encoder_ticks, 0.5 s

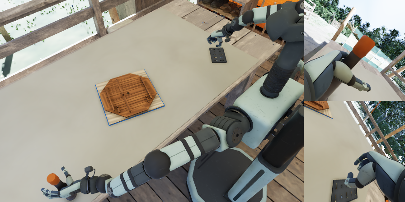R joints 159 45 17 116 32 -5 -41, 504 -289 152, 0 0 -100, 99 17 0, 16, tips 14 19 91, 14 60 92, 5 36 62, -8 34 55. L joints 148 71 -39 71 -30 44 50, 417 796 141, 96 27 0, 27 -96 1, 81, tips 12 10 103, 17 -89 104, 3 -90 105, -11 -90 102. Torso joints 601. Base. Camera -72 676 994, 48 -39 -79, -66 -75 -4
3853,2559,2239,3364,2413,1993,1583,16,14,19,91,14,60,92,5,36,62,-8,34,55,3731,2860,1600,2860,1701,2546,2620,81,12,10,103,17,-89,104,3,-90,105,-11,-90,102,601,0,0,2048

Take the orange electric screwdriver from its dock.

3853,2558,2239,3364,2413,1993,1583,17,14,19,91,14,59,92,5,36,62,-8,34,56,3709,2870,1647,2837,1718,2532,2608,81,12,10,103,17,-88,104,4,-90,105,-10,-90,102,601,0,0,2048
